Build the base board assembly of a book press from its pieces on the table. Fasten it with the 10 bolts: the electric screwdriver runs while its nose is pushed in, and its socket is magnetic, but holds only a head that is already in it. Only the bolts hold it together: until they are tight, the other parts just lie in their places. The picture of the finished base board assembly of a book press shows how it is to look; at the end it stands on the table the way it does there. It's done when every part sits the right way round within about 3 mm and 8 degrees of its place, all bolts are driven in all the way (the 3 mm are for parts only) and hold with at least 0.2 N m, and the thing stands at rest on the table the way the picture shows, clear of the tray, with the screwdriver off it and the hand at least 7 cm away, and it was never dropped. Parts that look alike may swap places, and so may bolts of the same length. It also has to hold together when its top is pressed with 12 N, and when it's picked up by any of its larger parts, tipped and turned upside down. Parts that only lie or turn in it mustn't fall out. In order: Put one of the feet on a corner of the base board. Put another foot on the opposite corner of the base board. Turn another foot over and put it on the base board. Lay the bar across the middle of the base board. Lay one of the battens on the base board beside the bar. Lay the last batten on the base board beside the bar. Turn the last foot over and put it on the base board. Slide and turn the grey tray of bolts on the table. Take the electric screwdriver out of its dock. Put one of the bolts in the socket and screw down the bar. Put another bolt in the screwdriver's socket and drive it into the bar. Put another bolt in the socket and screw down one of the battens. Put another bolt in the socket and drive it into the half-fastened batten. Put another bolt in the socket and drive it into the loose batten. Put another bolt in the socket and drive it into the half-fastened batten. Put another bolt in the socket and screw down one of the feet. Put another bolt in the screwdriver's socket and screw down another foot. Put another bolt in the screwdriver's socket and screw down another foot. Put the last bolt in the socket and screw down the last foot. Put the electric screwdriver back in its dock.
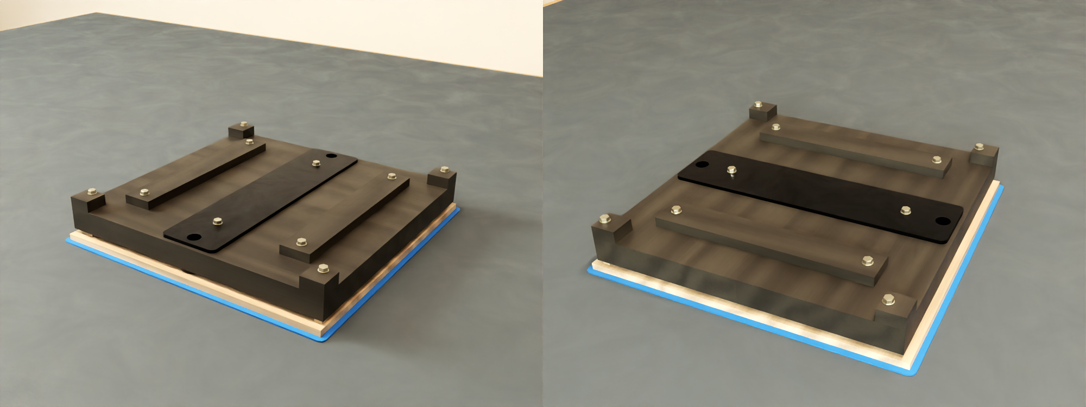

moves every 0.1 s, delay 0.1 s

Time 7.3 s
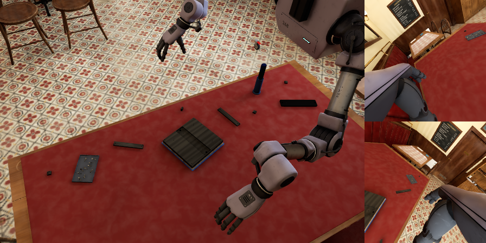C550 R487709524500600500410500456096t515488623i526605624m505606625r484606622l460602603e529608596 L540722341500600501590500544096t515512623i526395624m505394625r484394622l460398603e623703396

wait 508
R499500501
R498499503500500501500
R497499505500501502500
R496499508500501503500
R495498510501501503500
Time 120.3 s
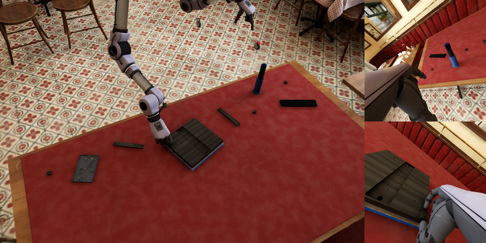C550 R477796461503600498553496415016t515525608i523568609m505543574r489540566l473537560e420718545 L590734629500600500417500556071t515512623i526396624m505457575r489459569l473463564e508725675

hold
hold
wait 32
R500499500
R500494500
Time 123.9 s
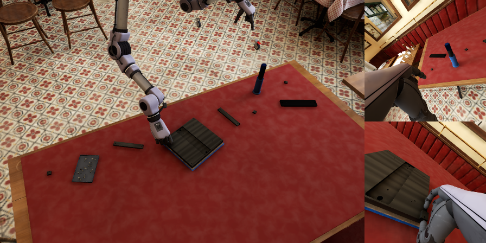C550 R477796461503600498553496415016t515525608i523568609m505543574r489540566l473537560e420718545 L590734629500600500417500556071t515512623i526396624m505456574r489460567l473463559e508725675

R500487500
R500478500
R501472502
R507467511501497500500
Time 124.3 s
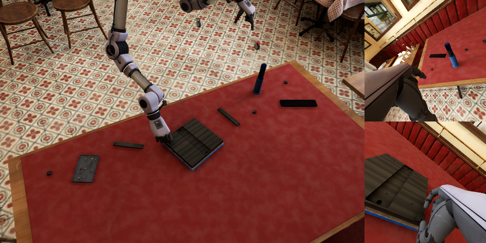C550 R477791462503600498553496415016t515525608i523568609m505543574r489540566l473537560e416717544 L590734629500600500417500556071t515512623i526396624m505456574r489460567l473463559e508725675

R514464520501494500500
R519464527500493500500
R522465531500492501500
R523467532501492501500
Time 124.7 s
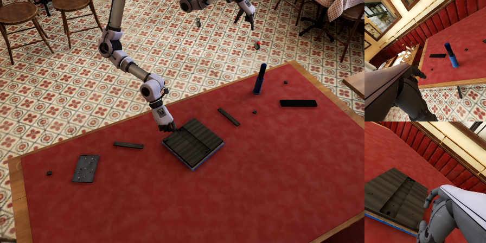C550 R481778467503600498558496418016t515525608i523568609m505543574r489540566l473537560e408715546 L590734629500600500417500556071t515512623i526396624m505456574r489460567l473463559e508725675

R523468532501492501500
R522468531501491500500
R523467532501491500500
R523467532501492501500
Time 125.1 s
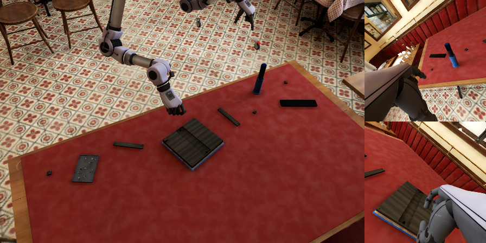C550 R492761483502600498568497427016t515525608i523568609m505543574r489540566l473537560e409717551 L590734629500600500417500556071t515512623i526396624m505456574r489460567l473463559e508725675

R524467531501492501500
R525466532501491501500
R524467531501491501500
R522470528501493501500
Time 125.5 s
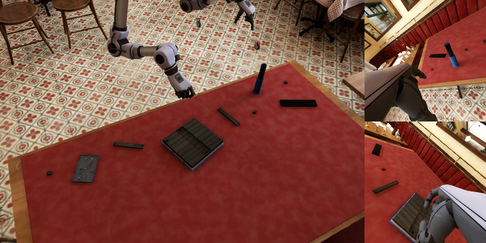C550 R501747497501600499577498436016t515525608i523568609m505543574r489540566l473537560e419722558 L590734629500600500417500556071t515512623i526396624m505456574r489460567l473463559e508725675

R519474524501494500500
R514480518501495500500
R508488511500496501500
R504494505
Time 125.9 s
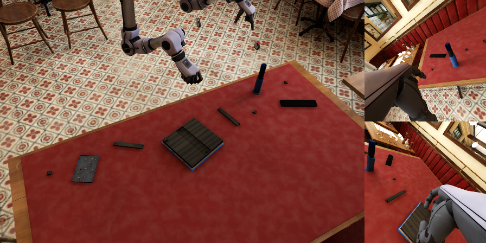C550 R509735507501600499582499443016t515525608i523568609m505543574r489540566l473537560e433725566 L590734629500600500417500556071t515512623i526396624m505456574r489460567l473463559e508725675

hold
hold
hold
hold
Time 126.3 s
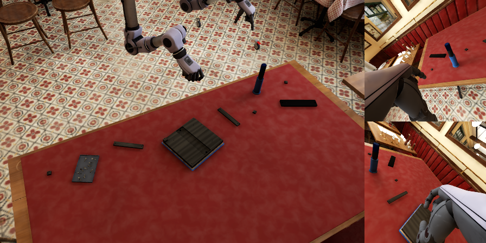C550 R510734509500600499583499445016t515525608i523568609m505543574r489540566l473537560e436725567 L590734629500600500417500556071t515512623i526396624m505456574r489460567l473463559e508725675

hold
B502502493
B507505478
B513509461
B518512447
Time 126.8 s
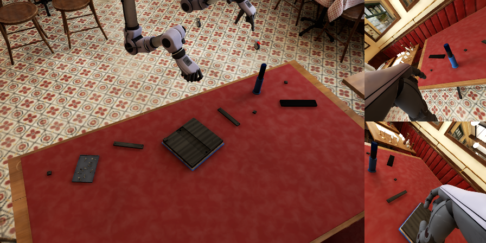C550 R508734508500600499582500442016t515525608i523568609m505543574r489540566l473537560e436725568 L591734626500600500418500558071t515512623i526396624m505456574r489460567l473463559e511725674

B521514438
B523515433
B521514436
B519513443
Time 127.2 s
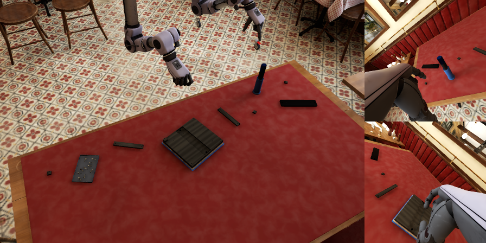C550 R496734500500600499570499429016t515525608i523568609m505543574r489540566l473537560e435725572 L599734602500600500430500571071t515512623i526396624m505456574r489460567l473463559e528725663

B515510455
B510507471
B504503486
B502503489
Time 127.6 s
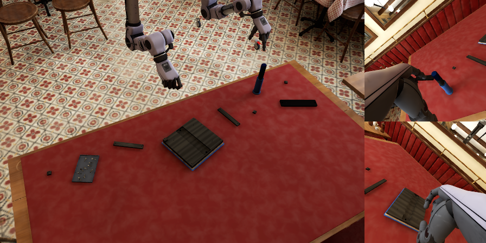C550 R486734496500600499560499420016t515525608i523568609m505543574r489540566l473537560e436725576 L602734582500600500441500581071t515512623i526396624m505456574r489460567l473463559e540725653

B504508477
B509514459
B513518445
B516520436
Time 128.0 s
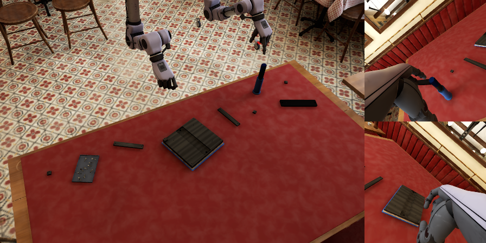C550 R481734496500600499555499417016t515525608i523568609m505543574r489540566l473537560e436725579 L602734576500600500445500583071t515512623i526396624m505456574r489460567l473463559e546725649

B516521434
B515520438
B513518445
B510514456
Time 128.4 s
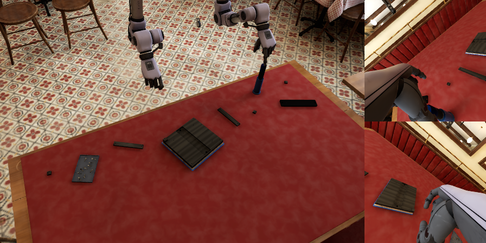C550 R466734498500600499537499407016t515525608i523568609m505543574r489540566l473537560e439725588 L601734550500600500464500593071t515512623i526396624m505456574r489460567l473463559e559725635

B506509472
B503504488
B501504489
B502510476
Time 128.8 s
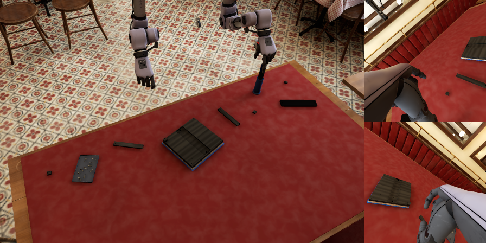C550 R459734499500600499528499404016t515525608i523568609m505543574r489540566l473537560e441725592 L598734539500600500473500596071t515512623i526396624m505456574r489460567l473463559e565725627

B504516458
B507522444
B508525437
B508526434
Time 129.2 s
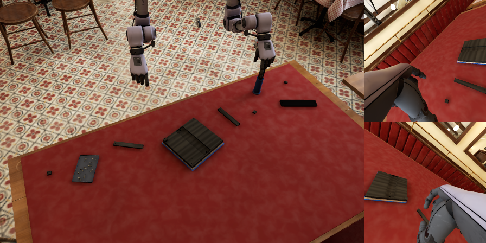C550 R452734505500600499517499401016t515525608i523568609m505543574r489540566l473537560e444725598 L594734529500600500484500599071t515512623i526396624m505456574r489460567l473463559e572725620

B507524438
B506521445
B504516457
B502509475
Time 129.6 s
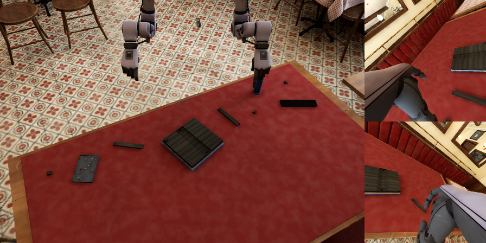C550 R441734515500600499498499400016t515525608i523568609m505543574r489540566l473537560e450725609 L585734512500600500503500600071t515512623i526396624m505456574r489460567l473463559e580725605

B501503491
hold
hold
hold
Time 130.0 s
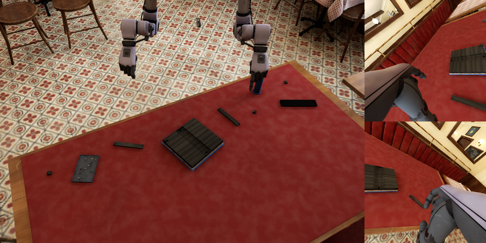C550 R438734518499600499493499400016t515525608i523568609m505543574r489540566l473537560e452725611 L583734508500600500507500600071t515512623i526396624m505456574r489460567l473463559e582725602

hold
hold
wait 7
L502501501500499500500t500497501i499507501
L508504504500496500500t500494501i499510501
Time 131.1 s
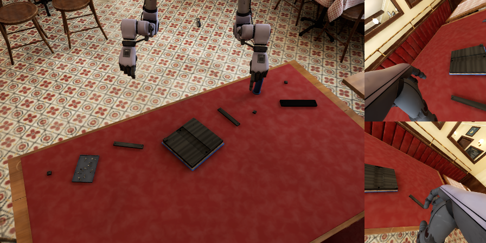C550 R438734518499600499493499400016t515525608i523568609m505543574r489540566l473537560e452725611 L583734508499600500507500600071t515512623i526396625m505456574r489460567l473463559e582725602

L517509508500492500500t500491501i499512501
L526513513500487500500t500490500i499510497
L533517517500483500500t500490499i499510492
L537519519500480500500t500490494i499510488
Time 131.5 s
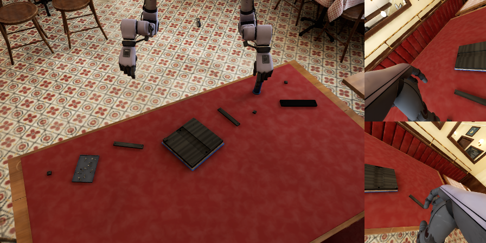C550 R438734518499600500493499400016t515525608i523568609m505543574r489540566l473537560e452725611 L589737511499600500495500600054t515502624i524410625m505456574r489460567l473463559e589724608

L539521521500479500500t500490490i499509488
L540521522500479500500t500490486i499509492
L540521523500479499500t500490490i499509497
L537520524500479499500t500490494
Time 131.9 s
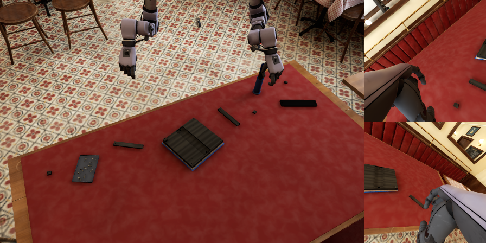C550 R439734518500600500493500400016t515525608i523568609m505543574r489540566l473537560e452725611 L609747522499600501461499592030t515486612i523425610m505456574r489460567l473463559e606718622

L536521526499478500500t500490498i499505500
L536522528500478500500t500498499i500504499r500500499
L535521529500478499500t500495499i499509497m500500498r500500498l500500499
L533522530500478499500t501488496i499515493m500500497r500500497l500500497
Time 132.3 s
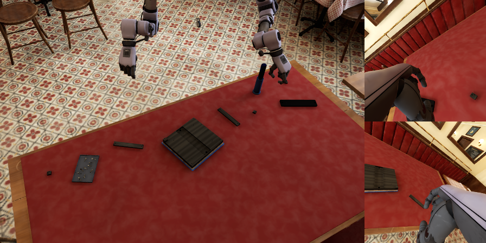C550 R439734518500600500493500400016t515525608i523568609m505543574r489540566l473537560e452725611 L624757533499600500434499575018t515478608i523433609m505456574r489460566l473463559e619709632

L531523532500478500500t502482494i499517491m500500497r500500497
L529522534500478500500t500503501i501493503m500500502r500500502l500500502
L528521536500478500500t499508504l500500503
L526521537500479500500
